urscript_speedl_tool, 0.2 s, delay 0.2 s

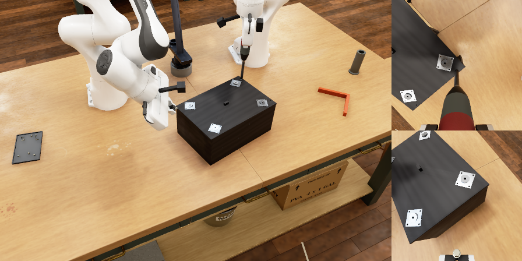R -75 763 855, 60 78 20, 3 22 -98, 2. L 183 685 1140, -1 100 0, 9 0 100, 36. Camera 998, 0 71 70, 100 0 0

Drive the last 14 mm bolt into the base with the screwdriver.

speedl(in_tool([0.000, 0.000, 0.000, 0.00, 0.00, 0.00]), a=5) # right
rq_move(245) # right
speedl(in_tool([0.001, -0.003, -0.035, 0.00, 0.00, 0.00]), a=5) # left
rq_move(254) # left
